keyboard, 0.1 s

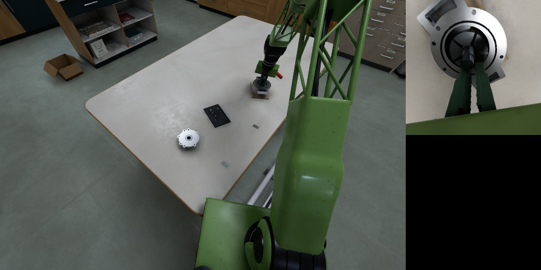R 349 665 827, 0 100 1, 90 0 -43, 10. Base. Head 10 55. Camera 724, 0 82 57, 100 0 0

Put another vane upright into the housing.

> a3 r4 s10 k1 q2 j1
